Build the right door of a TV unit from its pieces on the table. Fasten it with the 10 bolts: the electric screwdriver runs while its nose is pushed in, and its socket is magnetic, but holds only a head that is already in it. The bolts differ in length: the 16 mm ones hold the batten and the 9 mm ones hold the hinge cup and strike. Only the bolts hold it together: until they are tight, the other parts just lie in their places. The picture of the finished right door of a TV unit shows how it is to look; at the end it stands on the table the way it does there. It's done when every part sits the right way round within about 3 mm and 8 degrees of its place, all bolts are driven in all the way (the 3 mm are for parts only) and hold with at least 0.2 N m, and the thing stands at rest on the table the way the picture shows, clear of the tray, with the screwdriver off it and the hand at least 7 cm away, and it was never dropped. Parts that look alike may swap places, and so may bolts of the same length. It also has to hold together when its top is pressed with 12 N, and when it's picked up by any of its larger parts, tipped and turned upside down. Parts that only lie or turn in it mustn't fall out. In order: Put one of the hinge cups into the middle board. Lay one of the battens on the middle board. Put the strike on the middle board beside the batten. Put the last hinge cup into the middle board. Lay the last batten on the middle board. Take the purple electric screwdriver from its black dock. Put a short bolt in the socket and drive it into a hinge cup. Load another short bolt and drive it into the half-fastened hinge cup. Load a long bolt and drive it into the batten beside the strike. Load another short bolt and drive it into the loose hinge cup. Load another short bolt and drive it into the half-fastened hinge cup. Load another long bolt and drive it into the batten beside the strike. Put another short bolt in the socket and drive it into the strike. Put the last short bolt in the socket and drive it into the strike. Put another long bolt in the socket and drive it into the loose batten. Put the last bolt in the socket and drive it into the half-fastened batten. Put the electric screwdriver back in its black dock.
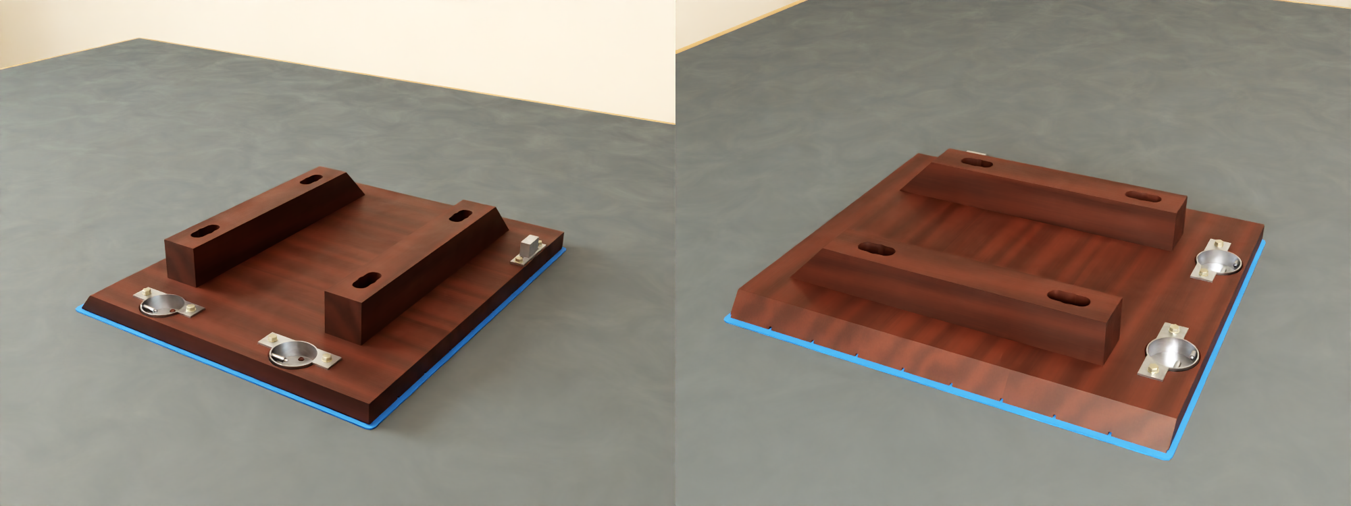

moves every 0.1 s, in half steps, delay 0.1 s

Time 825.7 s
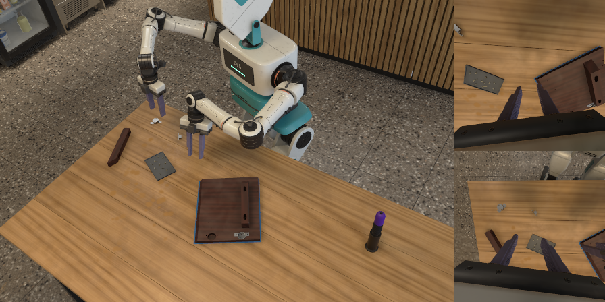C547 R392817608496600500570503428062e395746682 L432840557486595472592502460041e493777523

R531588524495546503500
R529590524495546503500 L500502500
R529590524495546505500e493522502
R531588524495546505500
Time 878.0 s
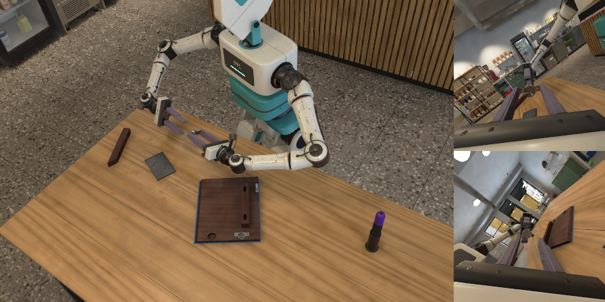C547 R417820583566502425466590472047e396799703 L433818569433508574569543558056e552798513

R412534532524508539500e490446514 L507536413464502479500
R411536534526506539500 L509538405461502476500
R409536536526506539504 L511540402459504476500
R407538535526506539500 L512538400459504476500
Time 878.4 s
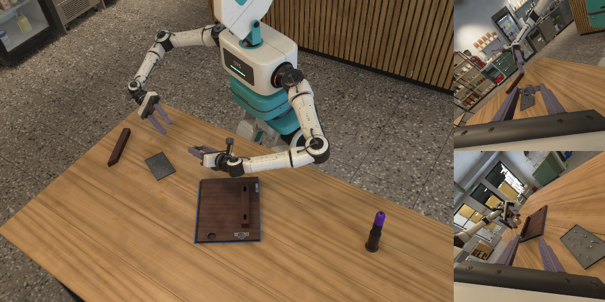C547 R398827591557532424441580489051e395788706 L435825551438536569577545545056e551788511

R407538535526504539500 L512536400459504474500
R407536535526502539500 L512538398459506474500
R407532535527502540500 L513540396459508474500
R407530537528502538503 L515540397459508474500
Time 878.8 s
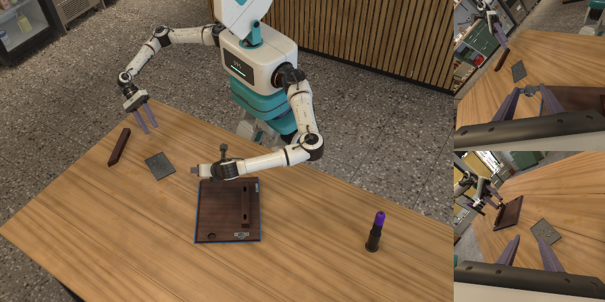C547 R377835598541560431419559504051e393782705 L438833528451567556587540529056e544782509

R406528539528500538500 L519540398459508474500
R406530539530500538494e491470471 L519538398459508474500
R408532539530500536500 L517536395461510472500
R406534539530500536500 L519536396461510472500
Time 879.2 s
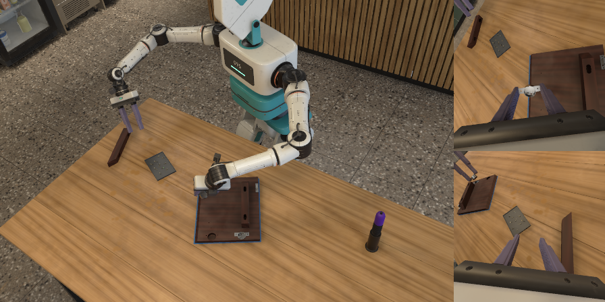C547 R357841606519582446406531514054e391776700 L442842505470589534595527513056e533778508

R411540536531498532500 L519536398461510472500
R427542530526498527500 L518538399463510473500
R448544520518500521500 L514542415469510476500
R473546510 L509548447479506485500
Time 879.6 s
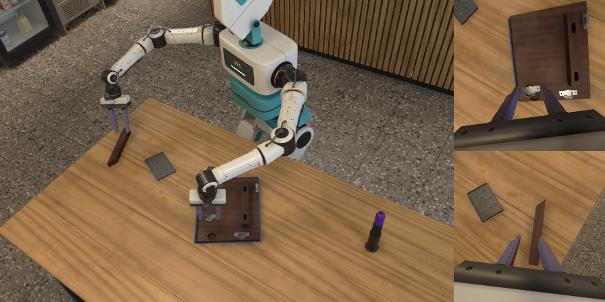C547 R338849614499594465402505517048e390774691 L447849481492599510600508501056e519775511

R491538502503500503500 L502552476489504493500
L499552494
R500504498 L500542500
L500520502500500500500
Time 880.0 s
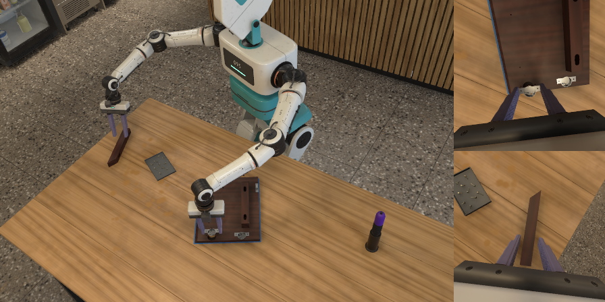C547 R334857615495595469401500517048e390777688 L449859474500600501600500498056e512779513

hold
hold
hold
hold
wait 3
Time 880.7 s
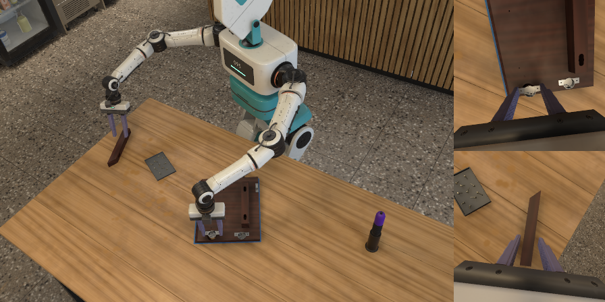C547 R334857615494595469401500517048e390777688 L449862474500600501600500498056e512781514

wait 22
L496502499
L492506500
L492508500
L496508499
hold
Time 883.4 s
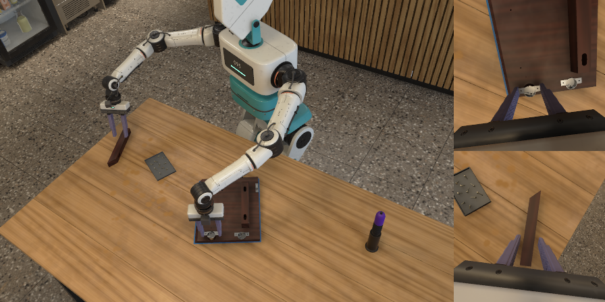C547 R334857615494595469401500517048e390777688 L447863474500600501600500498056e510781514

L500502498
hold
hold
L501500502
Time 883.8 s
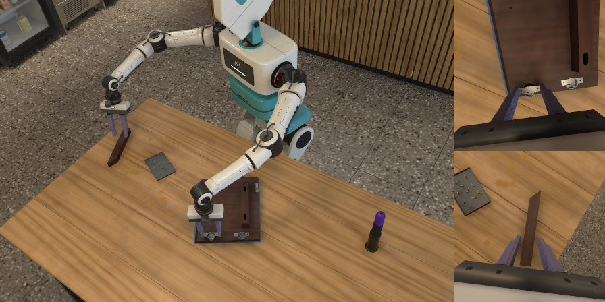C547 R334857615494595469401500517048e390777688 L447863473500600501600500498056e509782515

hold
L500500502
hold
hold
hold
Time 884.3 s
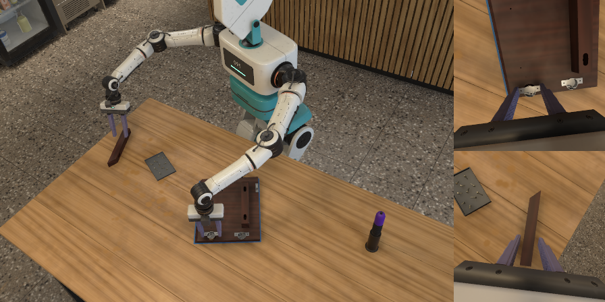C547 R334857615494595469401500517048e390777688 L447863474500600501600500498056e510782514

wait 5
L502500499
hold
L502502500
hold
hold
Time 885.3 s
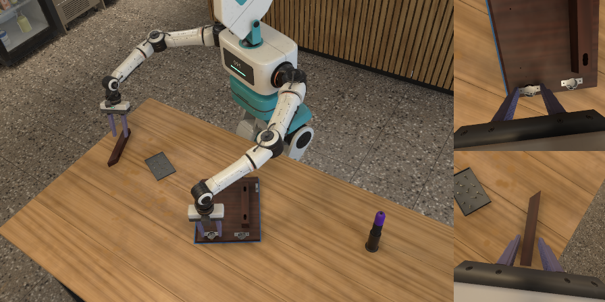C547 R334857615494595469401500517048e390777688 L448864474500600501600500498056e510782514

L500502500
hold
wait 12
L500502500
L500504500
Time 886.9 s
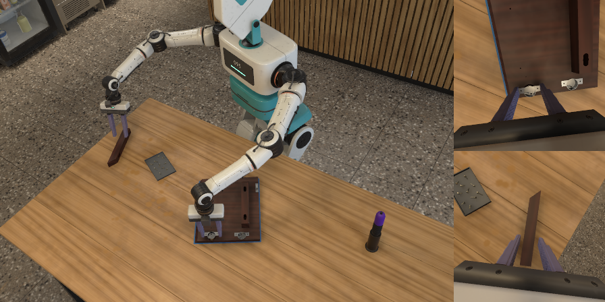C547 R334857615494595469401500517048e390777688 L448864474500600501600500498056e510782514

L500506500
L500506500
L500506500
L502504500
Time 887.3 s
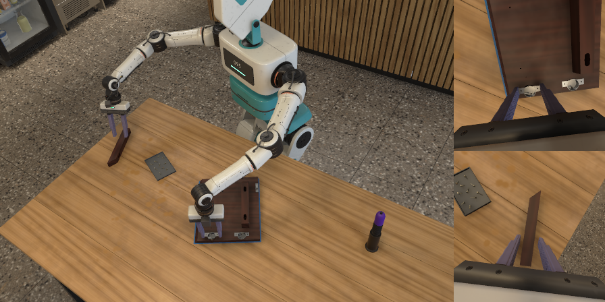C547 R334857615494595469401500517048e390777688 L448865474500600501600500498056e510782514

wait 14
L500502500500500500515
L500502500500500500510
hold
hold
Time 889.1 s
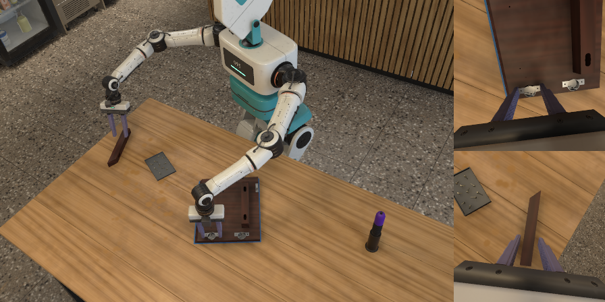C547 R334857615494595469401500517048e390777688 L448865474500600500600500498056e510782514

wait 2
L500500500
L501492496
L500486492
L499486496
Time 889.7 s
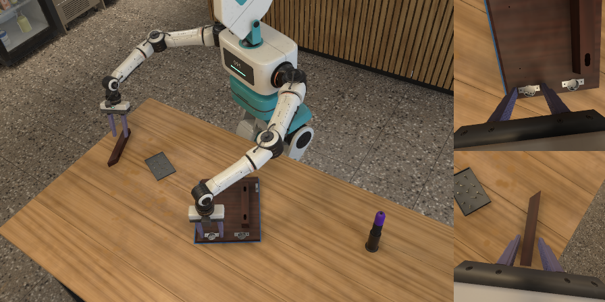C547 R334857615494595469401500517048e390777688 L448864473500600500600500498066e510782514

L498494501
L498498500
hold
hold
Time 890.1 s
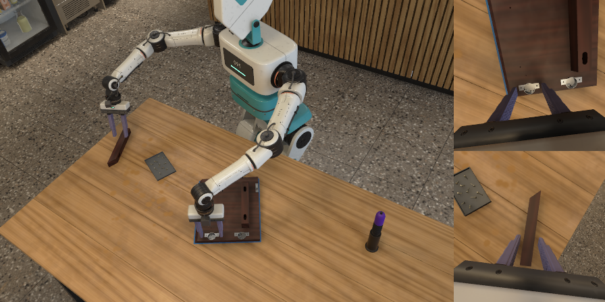C547 R334857615494595469401500517048e390777688 L448863473500600500600500498066e509782514

L500500500500500500460
L500500500498500500460
L500500500498500500460
L500500500500500500460
L500500500500500500479
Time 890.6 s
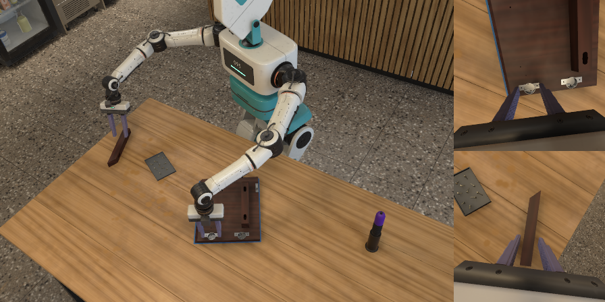C547 R334857615494595469401500517048e390777688 L447863473500600500600500498043e510781514

hold
L500502500
L500506500
L500510500
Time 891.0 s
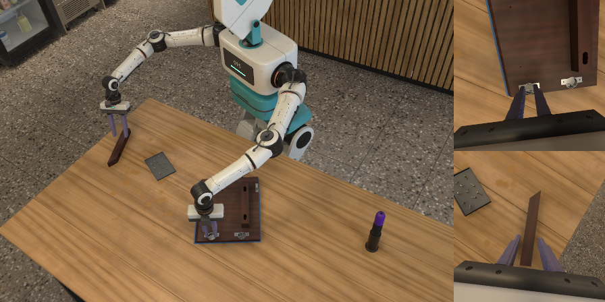C547 R334857615494595469401500517048e390777688 L447863473500600500600500498022e510781514

L500510500
L500508500
L500506500
L500506500
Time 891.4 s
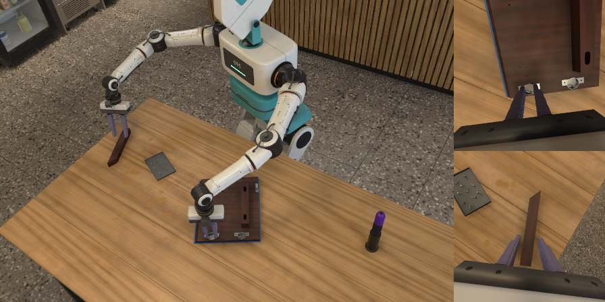C547 R334857615494595469401500517048e390777688 L447865473500600500600500498022e509782515

hold
hold
hold
R500500500
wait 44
R500502500
R500510502 L501490502
R500520502 L501468502
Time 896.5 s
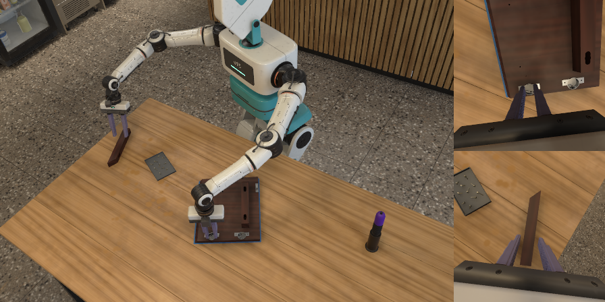C547 R334857615494595469401500517048e390777688 L447865473500600500600500498022e509782515

R500528502 L500442502
R500530500 L499426504
R500532500 L499432504
R502530499 L500450502e500470500
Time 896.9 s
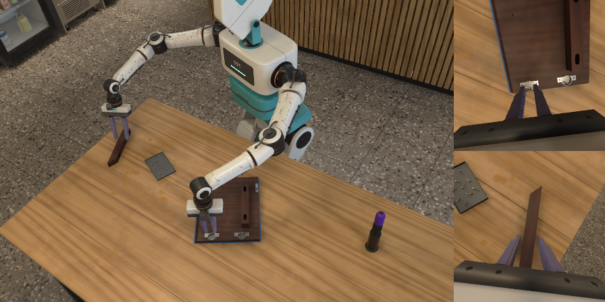C547 R334862615494595469401500517048e390780687 L447854474500600499600500498022e512777513

R502520499 L500472500
hold
R500504502
hold
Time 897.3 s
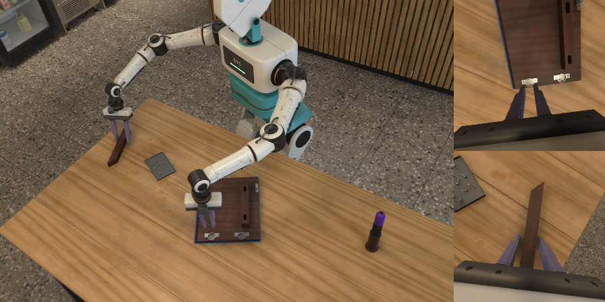C547 R335867615494595469401500517048e390781685 L447847474500600500600500498022e512773513

R500498500500500500460
R500498500500500500460
R500500500500500500460
hold
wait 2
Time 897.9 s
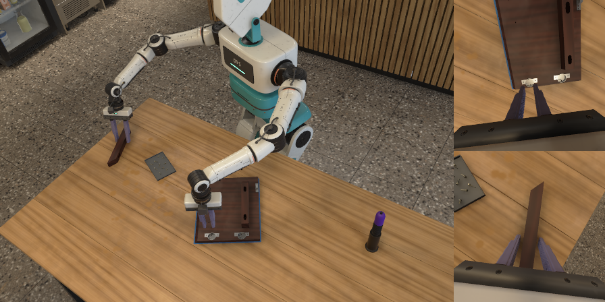C547 R334867615494595469401500517048e390780685 L447847474500600500600500498022e512773513

hold
R500500500500500500463
hold
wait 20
R500488500 L498496510502502500510
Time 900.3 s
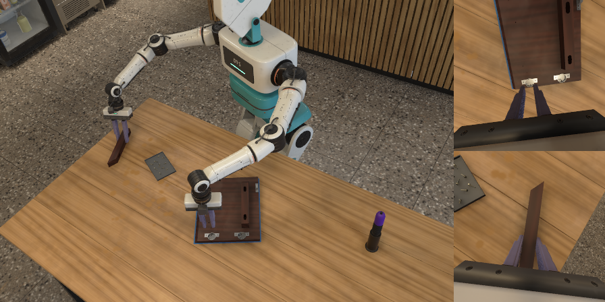C547 R335867615494595469401500517032e390780685 L447847474500600500600500498022e512773513

R498466500 L493490529503506503500
R509446496497504497500 L488484551505510503522
R537436491490510489500 L485478570509514504500
R565440485484516482500 L484474585511518507500
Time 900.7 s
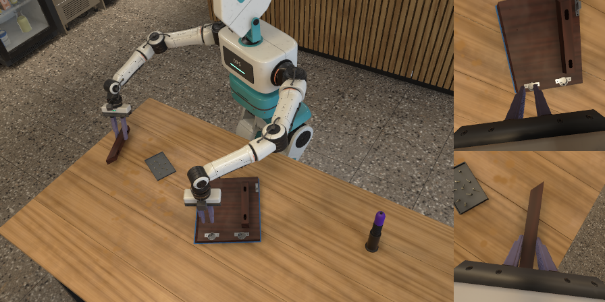C547 R335860615495595469402501518032e390777688 L446845480499600502600501493022e515772512

R589452480479520476500 L484468593511518507500
R602460479478522472500 L483466595511518507500
R603460482477522468500 L482466592511520507500
R601458481477520466500 L482468590511520507500
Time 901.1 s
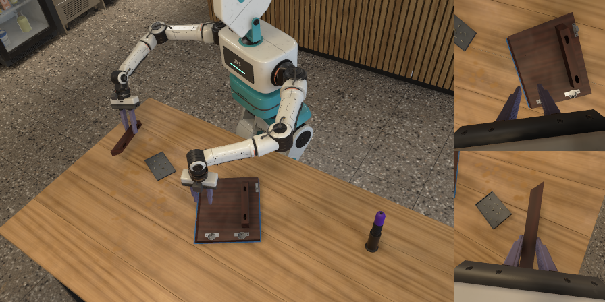C547 R356848611506589454408523533032e393773705 L441838502494599511597508478044e520770511

R602458479480520464500 L482468592510518509500
R602460479482520463500 L482468592510518509500
R604460478482518463500e518496537 L481468594510518509500
R605462476484516463500 L481468596510518509500
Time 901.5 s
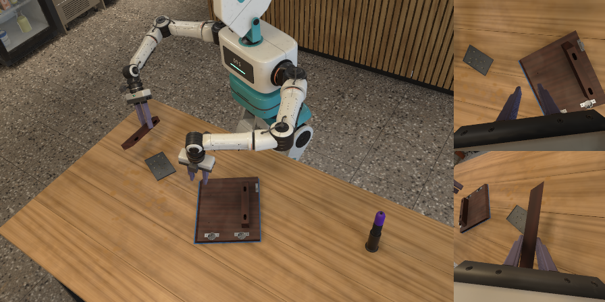C547 R375840608518579442422547541032e396774713 L437831520490598517593515467044e520769511

R602462477484516463500 L481470594510518511500
R600462479485516461500 L481474594508518510500
R602460479485514459500 L481470596508518510500
R602462479487512460500 L481468596510518511500
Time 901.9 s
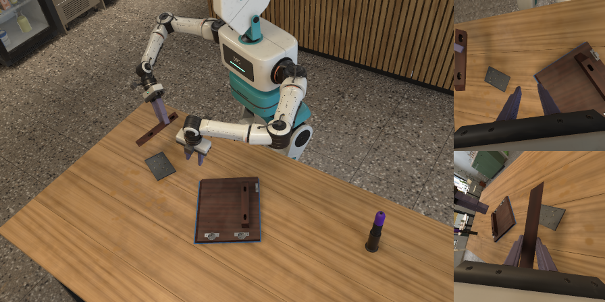C547 R398832603530565431444571543032e399774721 L433825541486596525586524455044e516767512

R601462483489510460500 L481468594510518511500
R590468477490508465500 L480468592507518512500
R575484463492506473500 L478468591507518512500
R557504452496502485500 L478480583508516510500
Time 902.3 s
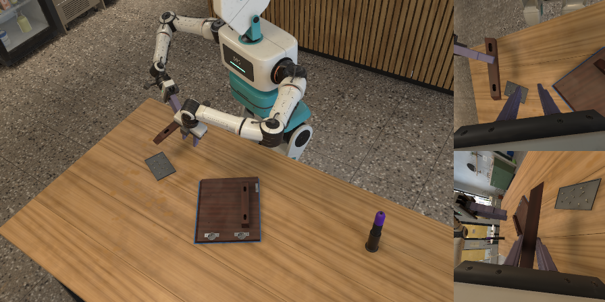C547 R419824599541549423472587540032e402775724 L428817562482593533577534446044e510766514

R536518453e472508452 L479502571506512510500
R521518466 L483522552504508507500e477512511
R508506485500500500500e492502484 L486532532
L492528517e491508504
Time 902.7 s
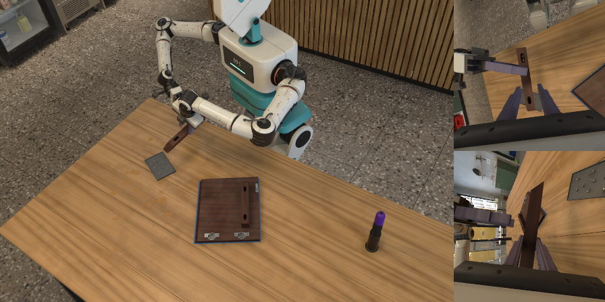C547 R428826590543544422478590539032e397777715 L423817578479590538569541440044e503768517

L499520506
hold
hold
hold
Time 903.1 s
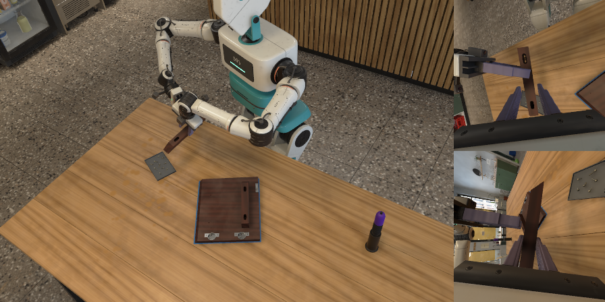C547 R429827590543545422478590539032e397777714 L422821580479590539568542440044e502769517

hold
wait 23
L500502502
L498510508
L499520514
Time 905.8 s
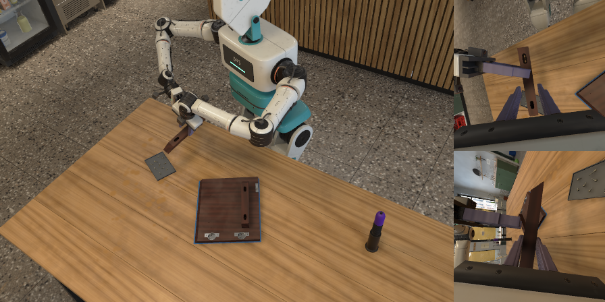C547 R429827590543545422478589539032e397777714 L422822580479590539568542440044e502769517

L497524514
L493526511
L493528511
L494524509
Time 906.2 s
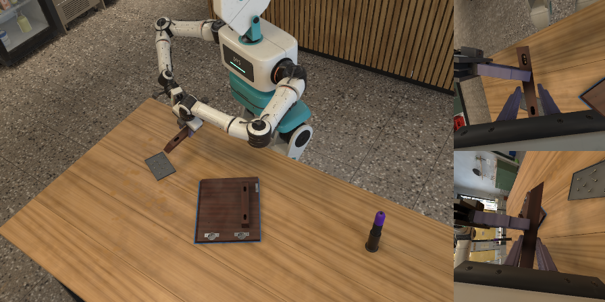C547 R429827590543545422478589539032e397777714 L421827583479590539568542440044e501771518

L497514505
hold
L500500500
L500500500500500500460
L500500500500500500460
L500500500500500500460
hold
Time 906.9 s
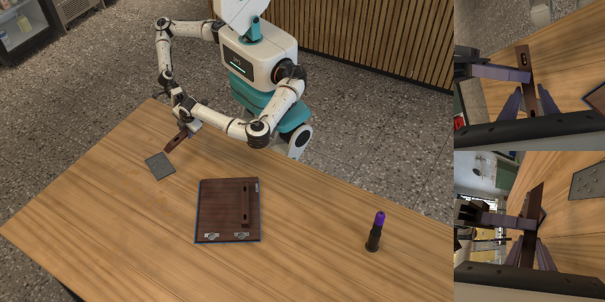C547 R429827590543545422478590539032e397777714 L420830584479590539568542440044e499773519

hold
L500500500500500500471
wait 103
R500500500500500500515
hold
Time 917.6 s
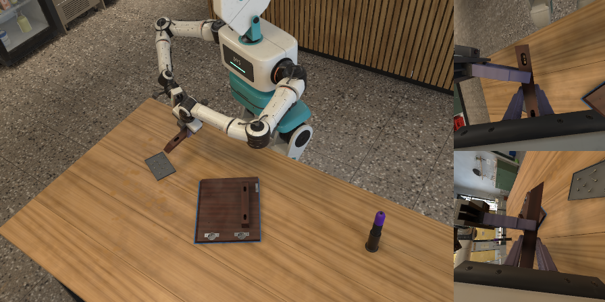C547 R429827590543545422478590539032e397777714 L420830584479590539568542440029e499773519

hold
hold
R497496505 L500498500
R487488521
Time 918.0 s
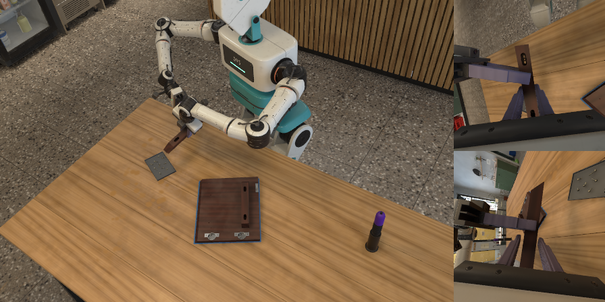C547 R429826590543545422478590539047e397777715 L420830584479590539568542440029e499773519

R477480538
R467474552499498504500
R460480546501494515500 L502502492498506501500
R458500512505484532500 L509506471490522508500
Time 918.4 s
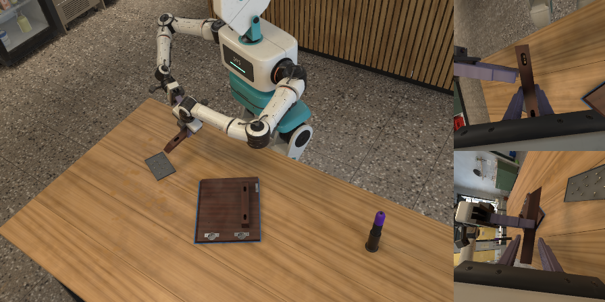C547 R423822597543545422477589539047e401775722 L420830584479590539568542440029e499773519

R458522479509476547500 L516512450485540513500
R459538463510470552500 L519516439482550514500
R460542460510468552491 L520518435480554514500
R460540460511466550500 L518518432478558515500
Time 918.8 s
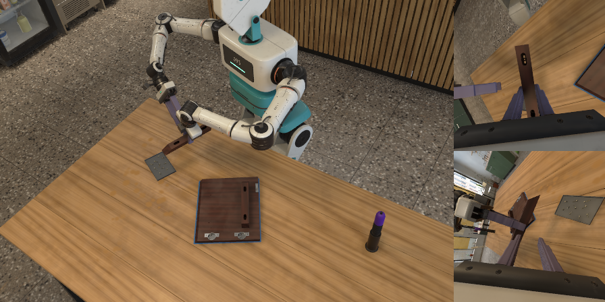C547 R414826595539561431445575536047e397772715 L423832575481592535546539421029e503774517

R458538459513464548481e472478411 L519520430478560513500
R458538459513462546500 L519518430481558512500
R462540460514460545486 L518518432481558512500
R462542462515458541500 L522522433481560510500
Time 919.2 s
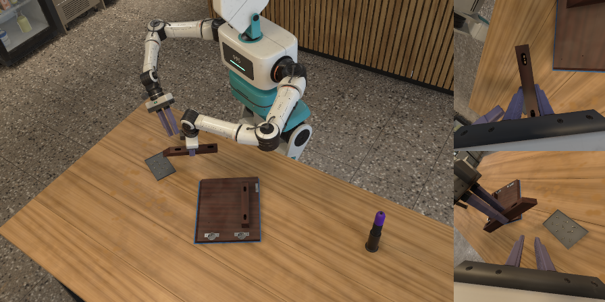C547 R405835585529581449411542517019e390768690 L428837559486596526497526403029e510773514

R462536460517458539500 L522520433482560508500
R462534462518456537500 L520520433482560508500
R462534462519454533492 L520518433482562506500
R462538462522452530500 L520518435485562504500
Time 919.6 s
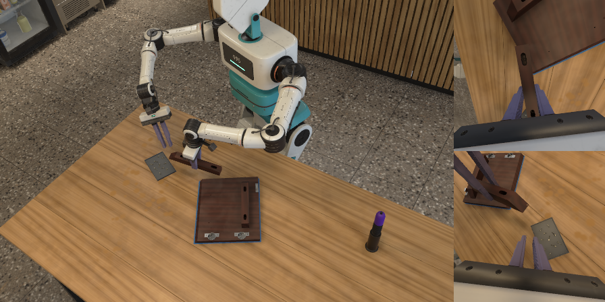C547 R398843577519592466402518492018e390767674 L433841546490598519458513410029e513773513

R462538462522450528500 L519518437485560504500
R462538462524450527500 L520518435485560504500
R463540464523454524500 L520518433485562503500
R469546468519462517500 L521516431486562499500
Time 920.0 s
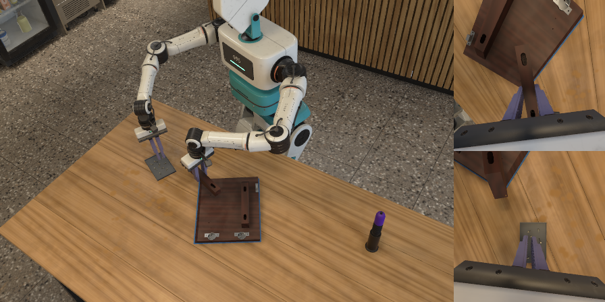C547 R389852567506599490412501453010e400771643 L438846530494599510418501443029e518774512

R477552476514474512500 L521516431488562497500
R489550487506488508500 L521518431488562497500
R495538497501496504500 L518526441488556497500
R498520500 L509542461492540498500
